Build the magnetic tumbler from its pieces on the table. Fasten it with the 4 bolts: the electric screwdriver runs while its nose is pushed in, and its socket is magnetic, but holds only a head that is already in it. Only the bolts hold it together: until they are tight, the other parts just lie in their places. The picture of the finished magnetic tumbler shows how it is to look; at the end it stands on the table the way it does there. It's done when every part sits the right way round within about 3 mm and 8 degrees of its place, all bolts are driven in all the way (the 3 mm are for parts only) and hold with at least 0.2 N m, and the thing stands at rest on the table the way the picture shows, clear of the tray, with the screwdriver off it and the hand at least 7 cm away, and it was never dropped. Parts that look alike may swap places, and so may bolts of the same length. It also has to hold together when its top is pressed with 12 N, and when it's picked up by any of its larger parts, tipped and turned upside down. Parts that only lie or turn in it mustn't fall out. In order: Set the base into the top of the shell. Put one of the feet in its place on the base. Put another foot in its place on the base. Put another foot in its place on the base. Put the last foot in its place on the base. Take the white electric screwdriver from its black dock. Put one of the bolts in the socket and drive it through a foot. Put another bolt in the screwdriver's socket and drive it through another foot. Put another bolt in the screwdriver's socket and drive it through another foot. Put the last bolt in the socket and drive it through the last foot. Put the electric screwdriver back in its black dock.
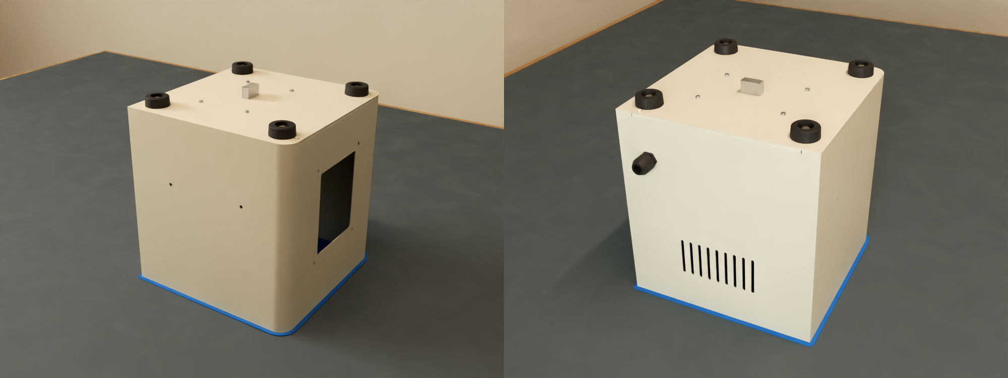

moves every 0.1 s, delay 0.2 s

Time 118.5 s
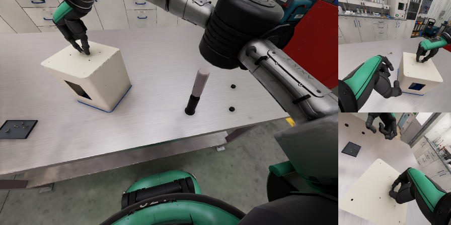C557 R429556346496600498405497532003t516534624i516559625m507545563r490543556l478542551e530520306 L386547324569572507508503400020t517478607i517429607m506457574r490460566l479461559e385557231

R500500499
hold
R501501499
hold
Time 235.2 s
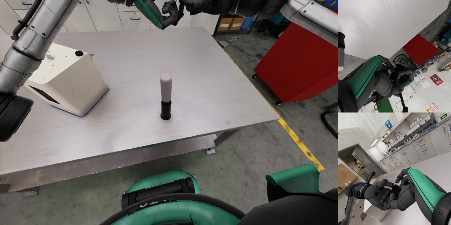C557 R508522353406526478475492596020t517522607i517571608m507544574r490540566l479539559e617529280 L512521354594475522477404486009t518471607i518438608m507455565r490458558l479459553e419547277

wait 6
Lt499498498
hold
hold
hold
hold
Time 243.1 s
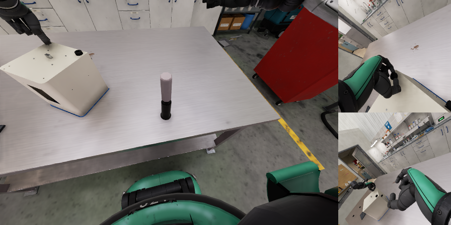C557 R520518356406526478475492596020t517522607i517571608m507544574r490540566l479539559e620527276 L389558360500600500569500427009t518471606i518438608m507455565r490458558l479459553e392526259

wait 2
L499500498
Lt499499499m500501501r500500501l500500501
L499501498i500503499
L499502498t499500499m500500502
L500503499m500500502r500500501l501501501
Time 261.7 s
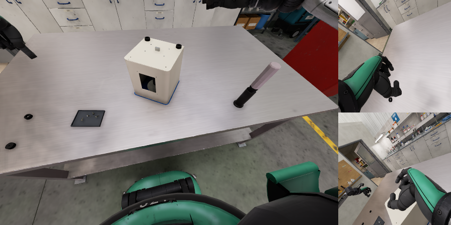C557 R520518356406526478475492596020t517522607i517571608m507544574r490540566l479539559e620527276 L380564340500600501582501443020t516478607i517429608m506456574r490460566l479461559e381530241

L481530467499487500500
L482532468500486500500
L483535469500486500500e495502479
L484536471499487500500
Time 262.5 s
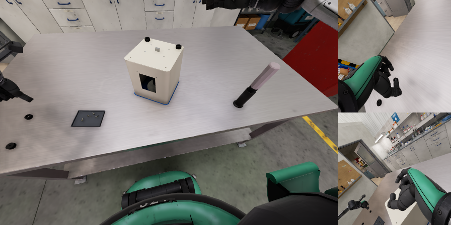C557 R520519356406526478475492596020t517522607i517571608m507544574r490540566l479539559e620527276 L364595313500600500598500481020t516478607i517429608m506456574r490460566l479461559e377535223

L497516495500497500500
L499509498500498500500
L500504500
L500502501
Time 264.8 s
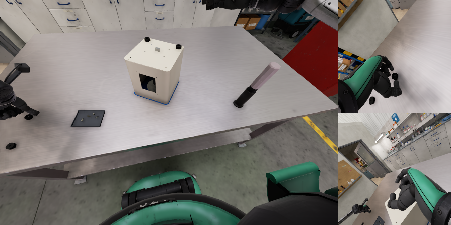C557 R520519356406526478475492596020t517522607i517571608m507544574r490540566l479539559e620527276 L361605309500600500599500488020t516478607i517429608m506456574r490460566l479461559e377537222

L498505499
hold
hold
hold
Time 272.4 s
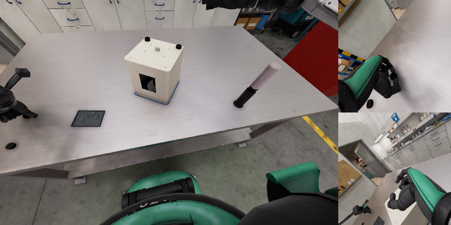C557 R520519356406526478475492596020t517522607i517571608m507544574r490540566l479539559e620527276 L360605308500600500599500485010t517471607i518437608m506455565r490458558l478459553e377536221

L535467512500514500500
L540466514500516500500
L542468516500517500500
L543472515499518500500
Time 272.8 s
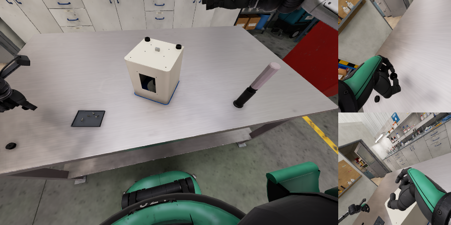C557 R520519356406526478475492596020t517522607i517571608m507544574r490540566l479539559e620527276 L373592313500600500595500468010t517471607i518437608m506455565r490458558l478459553e377534222

L544475515499518499500e502495515
L545476516500518499500
L546477517500518500500
L547478517500517500500
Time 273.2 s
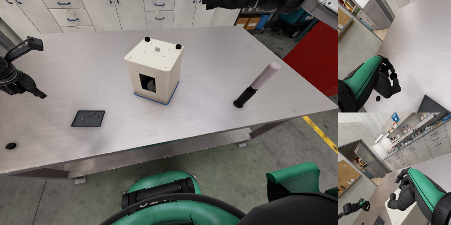C557 R520518356406526478475492596020t517522607i517571608m507544574r490540566l479539559e620527276 L394578321500600500581500441010t517471607i518437608m506455565r490458558l478459553e377533228

L547479516500517499500
L547479516500518499500
L547480517500518500500e511494527
L547481518501517500500
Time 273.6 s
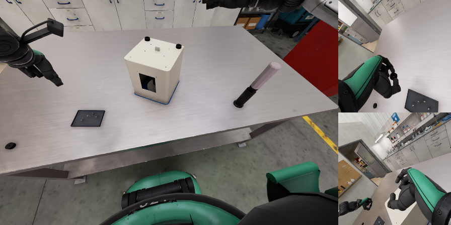C557 R520518356406526478475492596020t517522607i517571608m507544574r490540566l479539559e620527276 L414569328500600499562499422010t517471607i518437608m506455565r490458558l478459553e381532239

L547482518501517499500
L548484518500518499500
L549485518500518500500e519494530
L550487517500517500500
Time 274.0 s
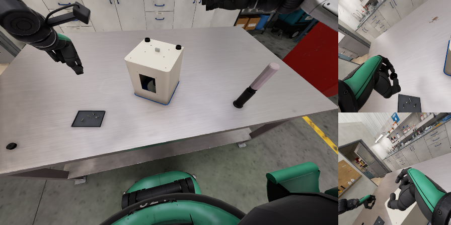C557 R520519356406526478475492597020t517522607i517571608m507544574r490540566l479539559e620528276 L432563335500600500543500410010t517471607i518437608m506455565r490458558l478459553e387531252

L550489516500517499500
L549491515501516499500
L543496514501513500500
L535501512501509500500e520497518
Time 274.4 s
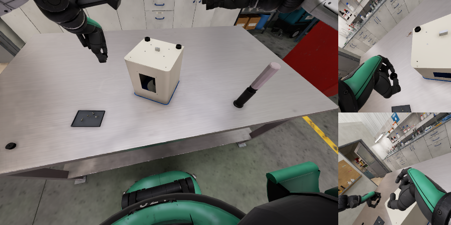C557 R520519356406526478475492596020t517522607i517571608m507544574r490540566l479539559e620527276 L454557343500600499518499402010t517471607i518437608m506455565r490458558l478459553e397529265

L524505509500506500500
L512505505
L504505501501501499500
L501503500
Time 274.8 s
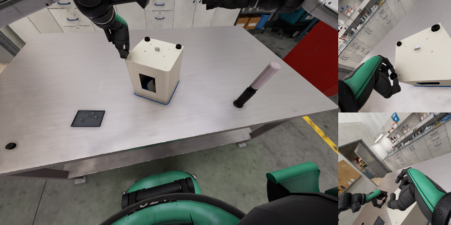C557 R520519356406526478475492597020t517522607i517571608m507544574r490540566l479539559e619527276 L467558348499600499506499400010t517471607i518437608m506455565r490458558l478459553e404528271

L501501500
hold
Lt500498499
hold
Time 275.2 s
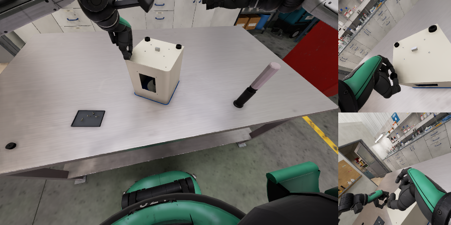C557 R520518356406526478475492596020t517522607i517571608m507544574r490540566l479539559e620527276 L468559348500600500505500400010t517471607i518437608m506455565r490458558l478459553e404529271

hold
hold
hold
hold
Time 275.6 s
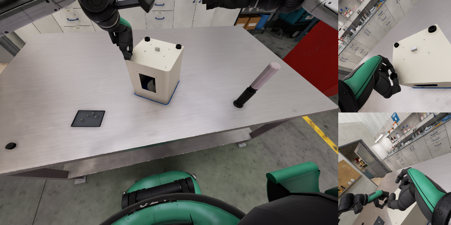C557 R520518356406526478475492596020t517522607i517571608m507544574r490540566l479539559e620527276 L468559348500600500505500400010t517471607i518437608m506455566r490458558l478459553e404529271

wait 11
Lm500500501
L500500500r500500501
L501501500t500499499i501504498m500501502l500500501
L501502500
L501502500r500500501
L500502499m500500501l501500501
L500503499r500501501
L500503500m500500501
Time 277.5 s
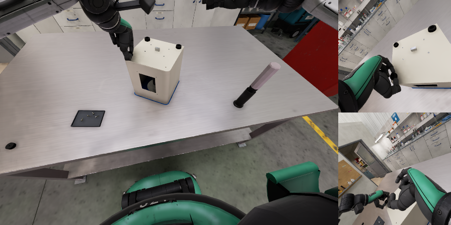C557 R520518356406526478475492596020t517522607i517571608m507544574r490540566l479539559e620527276 L468560348500600500505500400009t518471607i518437608m506456567r490458560l478459554e404530271

L500503500
Lm500500501r500500501
L500501500
L500501500
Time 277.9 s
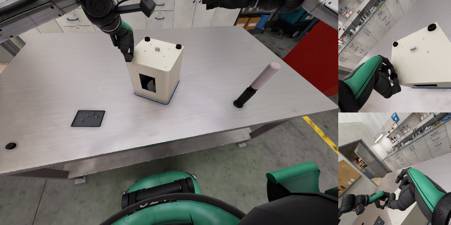C557 R520519356406526478475492596020t517522607i517571608m507544574r490540566l479539559e620527276 L468562348500600500505500400009t518471607i518437608m506456568r490459561l479459555e404530271

L500502500
L500500500l500501501
hold
hold
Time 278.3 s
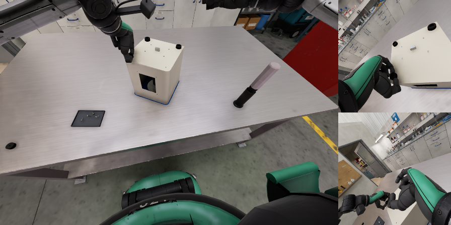C557 R520519356406526478475492596020t517522607i517571608m507544574r490540566l479539559e620527276 L468562349500600500505500400009t518471607i518437608m506456569r490459561l479460556e404530271

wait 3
Li500503499
Li500501500
Lt500501500i500499500
hold
Lt500502500i500498500
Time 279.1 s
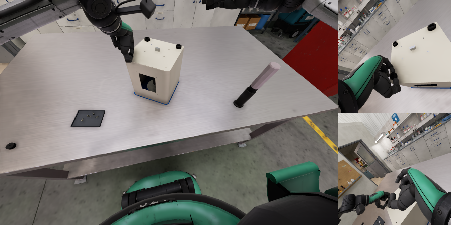C557 R520518356406526478475492596020t517522607i517571608m507544574r490540566l479539559e620527276 L468562349500600500505500400010t518471607i518436608m506456569r490459561l479460556e404530271

Lt500503500i500497500
L500499499t500505500i500495500
Lt499505500i499492500m500500502r500500502l500500502
Lm500500504
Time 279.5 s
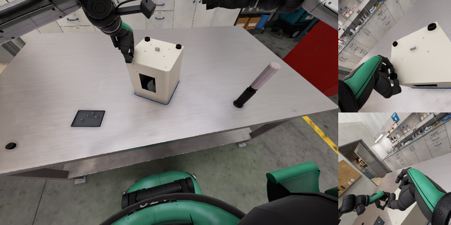C557 R520518356406526478475492596020t517522607i517571608m507544574r490540566l479539559e620527276 L468562348500600500505500400015t518475607i518434608m506456569r490459561l479460556e404530271

Li499497500m500500504r500500502
Li499500500m500500503r500500502l500500502
hold
L500500500m500500501r500500502
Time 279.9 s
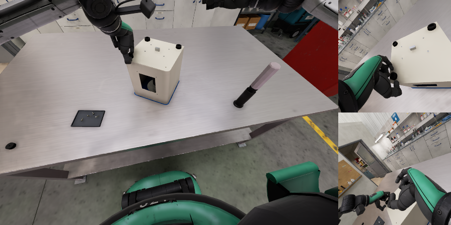C557 R520518356406526478475492596020t517522607i517571608m507544574r490540566l479539559e620527276 L468562348500600500505500400021t517478607i517428608m506456574r490459565l478461559e404530271

Lr500501501
hold
L500498500
L500496500
L500494500
L500493499
L500492497
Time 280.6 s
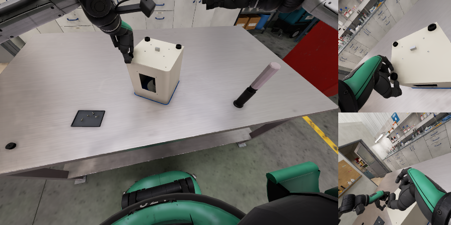C557 R520518356406526478475492596020t517522607i517571608m507544574r490540566l479539559e620527276 L468560349500600500505500400021t517478607i517428608m506456574r490460566l478461559e404530271

L501491495
L502492495
L502493496
hold
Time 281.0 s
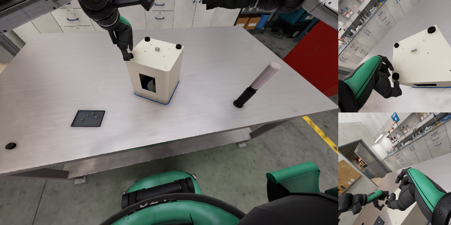C557 R520518356406526478475492596020t517522607i517571608m507544574r490540566l479539559e620527276 L468557347500600500505500400021t517478607i517428608m506456574r490460566l478461559e404529271

L500498499
hold
hold
hold
hold
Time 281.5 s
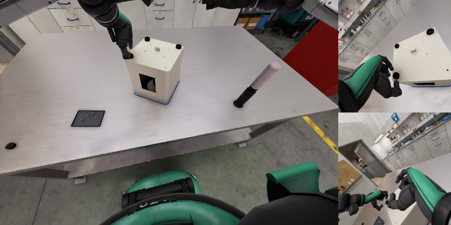C557 R520518356406526478475492596020t517522607i517571608m507544574r490540566l479539559e620527276 L469556346500600500505500400021t517478607i517428608m506456574r490460566l478461559e404528271

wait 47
L499499500
L498497499
L493495495500502500500
L485497490500505500500
L475501485500508500500
L466505480500511500500
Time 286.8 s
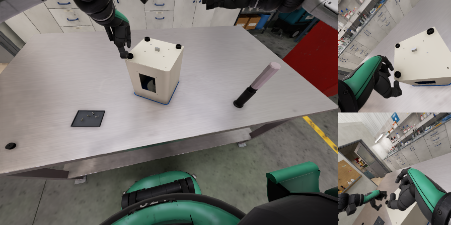C557 R520519356406526478475492596020t517522607i517571608m507544574r490540566l479539559e619527276 L465555344500600500502500400021t517478607i517428608m506456574r490460566l478461559e400528268

L461508476499515500500
L458509473499518500500e466505454
L456509472500520500500
L456511472500520500500
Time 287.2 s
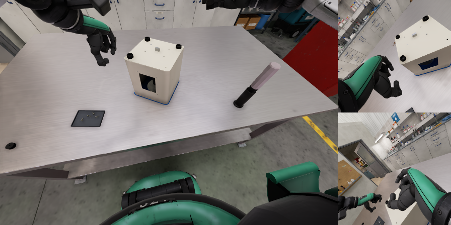C557 R520518356406526478475492596020t517522607i517571608m507544574r490540566l479539559e620527276 L447558333500600500477500403021t517478607i517428608m506456574r490460566l478461559e387531252

L457513473499520500500
L458514474499521500500
L458513475499521500500
L457513474500520499500
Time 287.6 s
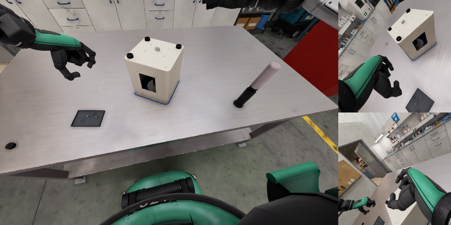C557 R520518356406526478475492596020t517522607i517571608m507544574r490540566l479539559e620527276 L431563322499600500452500412021t517478607i517428608m506456574r490460566l478461559e378533230

L456515474500520499500
L456516474499521500500
L456518474499521500500
L457519475499521500500
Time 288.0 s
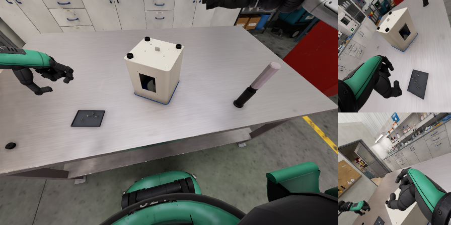C557 R520518356406526478475492596020t517522607i517571608m507544574r490540566l479539559e620527276 L413570311500600500428500431021t517478607i517428608m506456574r490460566l478461559e376531215

L457519475499521500500
L458519475499520500500
L458520475500520500500
L459521475500521501500
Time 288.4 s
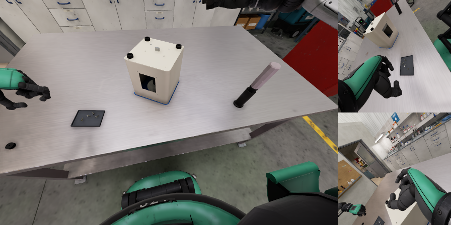C557 R520518356406526478475492596020t517522607i517571608m507544574r490540566l479539559e620527276 L395578300500600500410500456021t517478607i517428608m506456574r490460566l478461559e376531209

L460522476499521501500
L462524477499521501500
L463526477499520501500
L464526477499518501500e500505511
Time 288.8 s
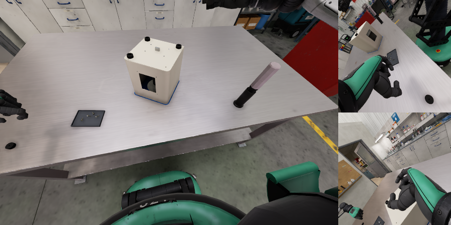C557 R520518356406526478475492597020t517522607i517571608m507544574r490540566l479539559e620527276 L377587289500600501401500485021t517478607i517428608m506456574r490460566l478461559e376532210

L468526479499516500500
L475524484499512501500
L483523489499508501500
L491516495499505501500
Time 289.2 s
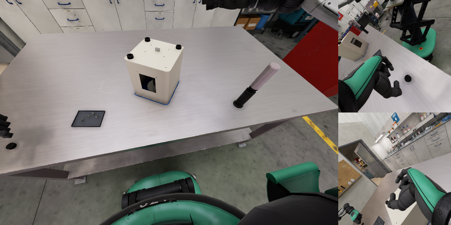C557 R520519356406526478475492597020t517522607i517571608m507544574r490540566l479539559e620527276 L363600279500600500400500509021t517478607i517428608m506456574r490460566l478461559e376535214

L497509498
L500504499
L500502500
hold
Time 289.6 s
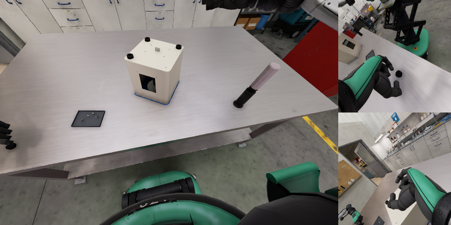C557 R520519356406526478475492597020t517522607i517571608m507544574r490540566l479539559e620527276 L362603278500600500401500512021t517478607i517428608m506456574r490460566l478461559e376537216

hold
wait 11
L501500499
L502501498
L503504496
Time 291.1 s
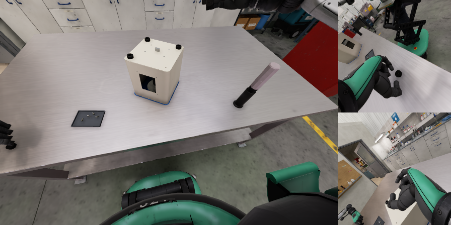C557 R520519356406526478475492596020t517522607i517571608m507544574r490540566l479539559e620527276 L362604279500600500401500512021t517478607i517428608m506456574r490460566l478461559e376537216

L505507495
L506510495
L504509497
L502506499
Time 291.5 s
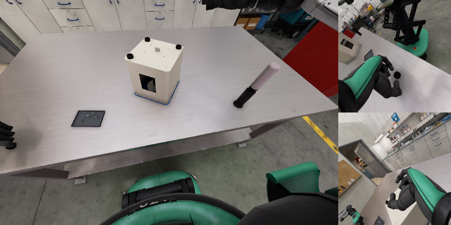C557 R520519356406526478475492596020t517522607i517571608m507544574r490540566l479539559e620527276 L364606277500600500401500512021t517478607i517428608m506456574r490460566l478461559e376537214

hold
hold
hold
hold
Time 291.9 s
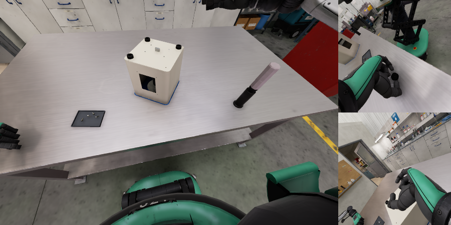C557 R520519356406526478475492596020t517522607i517571608m507544574r490540566l479539559e620527276 L364608276500600500401500512021t517478607i517428608m506456574r490460566l478461559e376537214

hold
L500500500
L500501500
L500502499
L500503499
L500504499
L500504500
L501504500
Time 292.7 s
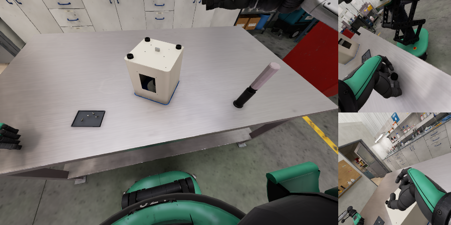C557 R520519356406526478475492596020t517522607i517571608m507544574r490540566l479539559e620527276 L364609276500600500401500512021t517478607i517428608m506456574r490460566l478461559e376537214

L500500500
hold
hold
hold
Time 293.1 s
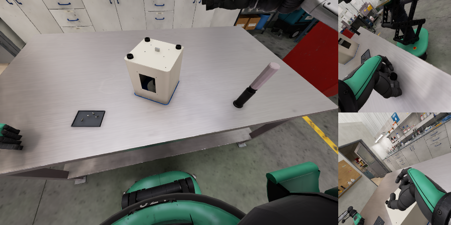C557 R520519356406526478475492596020t517522607i517571608m507544574r490540566l479539559e620527276 L364610276500600500401500512021t517478607i517428607m506456574r490460566l478461559e376537214

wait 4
Lt501495500i501505501
hold
Li500505500
L500500500t500498500i500505500
Li501505500
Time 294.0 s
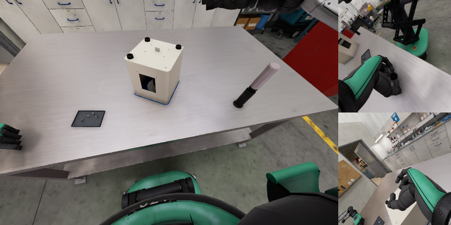C557 R520519356406526478475492596020t517522607i517571608m507544574r490540566l479539559e620527276 L364610276500600500401500512013t518473607i517434608m506456574r490460566l478461559e376537214

Lt500498500i501505500
Lt500497500i501505500
Lt500500499i500501499
Lt500498498i500503498m500500498r500499498l501500498
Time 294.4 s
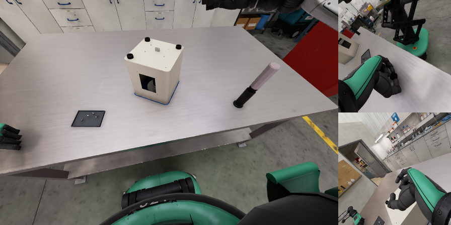C557 R520519356406526478475492596020t517522607i517571608m507544574r490540566l479539559e620527276 L364610276500600500401500512010t517472607i518438608m506456574r490460566l478461559e376537214

Lm500500497r500500497
Lt500496499i500504499m500500497r500500497l501500497
Lm500500497r500500497
Lm500500497r500500497l500500498
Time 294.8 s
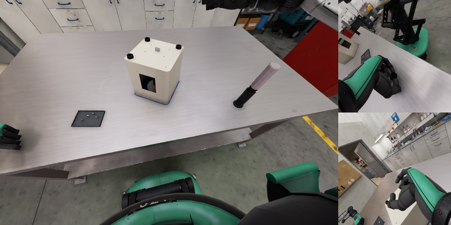C557 R520519356406526478475492596020t517522607i517571608m507544574r490540566l479539559e620527276 L364610276500600500401500512009t518471606i518438608m506456571r490460563l479460556e376537214

Lm500500497r500500497l500500498
Lm500500497r500499498
Lm500500497r500499498l500499498
Lm500499498
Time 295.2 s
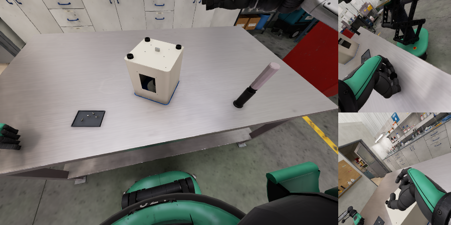C557 R520519356406526478475492596020t517522607i517571608m507544574r490540566l479539559e620527276 L364610276500600500401500512009t518470607i518437608m506456567r490459560l479460554e376537214

Lr500499499
Lt500499499
hold
hold
hold
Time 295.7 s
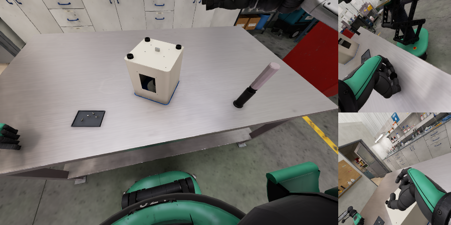C557 R520519356406526478475492596020t517522607i517571608m507544574r490540566l479539559e620527276 L364610276500600500401500512009t518470606i518438608m506455566r490458558l479459553e376537214

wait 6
Lt499499499
Li501505498
hold
hold
hold
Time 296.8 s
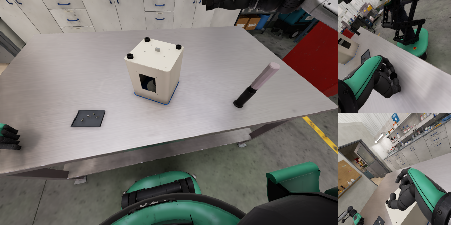C557 R520519356406526478475492596020t517522607i517571608m507544574r490540566l479539559e620527276 L364610276500600500401500512009t518471606i518438608m506455566r490458558l479459553e376537214

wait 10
Li501505497
hold
hold
hold
